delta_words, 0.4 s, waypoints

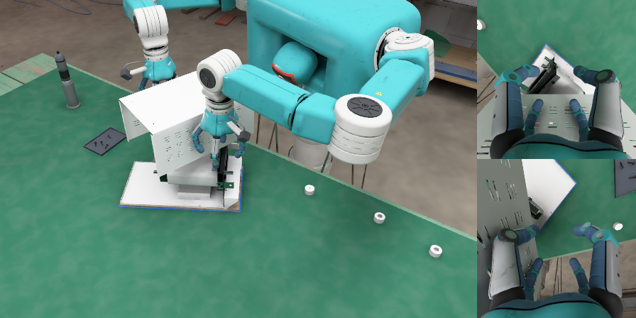R -196 643 968, 4 100 -5, 16 4 99, 70, tips 0 -42 123, 41 0 123, 0 41 123, -42 0 123. L -44 643 763, -3 100 5, -15 5 -99, 70, tips 0 42 123, 41 0 123, 0 -42 123, -42 0 123. Base. Camera 848, 0 66 75, 100 0 0

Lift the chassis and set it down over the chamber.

R right 6 up 2 near 4 tipaway 1 ccw 1 tipleft 1 open 4t500497500i500500500m500500500r494500499 L left 4 up 4 away 10 tipnear 1 open 8t500500500i500500500m500492499r493500499 B501503471
